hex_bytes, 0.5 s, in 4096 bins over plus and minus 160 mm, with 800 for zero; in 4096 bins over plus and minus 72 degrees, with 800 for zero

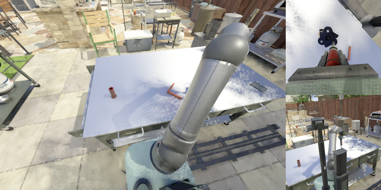R 449 421 534, -1 100 0, -55 0 -84, 34. Base. Head -13 52. Camera 653, 0 78 62, 100 0 0

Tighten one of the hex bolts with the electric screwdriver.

8067FB843800800800C92800800800800800
